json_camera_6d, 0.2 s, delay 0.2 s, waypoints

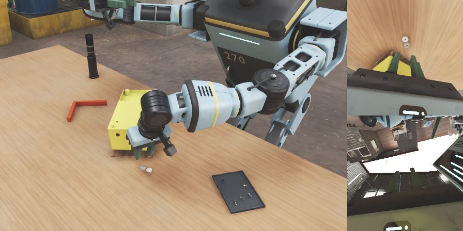R -135 -328 993, 70 29 -66, 72 -35 61, 28. L -87 110 989, -21 60 77, -88 23 -42, 29. Base. Camera 656, 0 -86 -51
{"right": {"position": [-0.135, -0.328, 0.993], "rotation": [0.051, 0.891, 0.451, 0.716, -0.347, 0.606], "gripper": 0.028}, "left": {"position": [-0.087, 0.110, 0.989], "rotation": [0.426, 0.765, -0.482, -0.880, 0.226, -0.419], "gripper": 0.029}, "base": [0.000, 0.000, 0.000]}

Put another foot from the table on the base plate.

{"right": {"position": [-0.135, -0.328, 0.993], "rotation": [0.051, 0.892, 0.450, 0.715, -0.347, 0.607], "gripper": 0.028}, "left": {"position": [-0.087, 0.117, 0.993], "rotation": [0.456, 0.759, -0.464, -0.865, 0.255, -0.433], "gripper": 0.029}, "base": [0.000, 0.000, 0.000]}
